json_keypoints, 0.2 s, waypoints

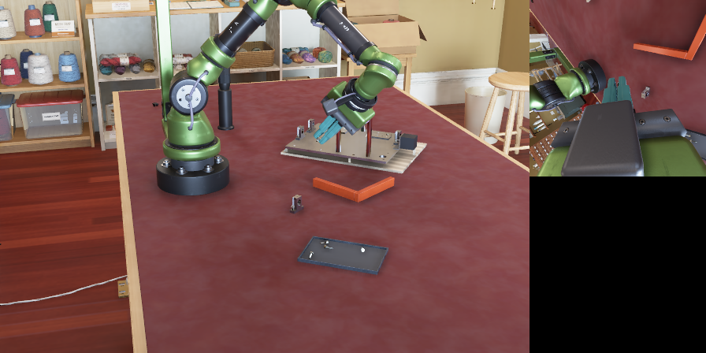R 265 -165 146, -36 56 -75, 57 -51 -65, 6. Camera -162 -1522 617, 20 91 -37, 98 -22 -1
{"arm": {"points": [307.5, -231.8, 236.1, 257.4, -157.9, 154.8, 272.1, -171.1, 137.9]}}

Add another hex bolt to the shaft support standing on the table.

{"arm": {"points": [296.1, -194.9, 228.4, 244.0, -146.2, 131.2, 256.9, -161.9, 119.2]}}
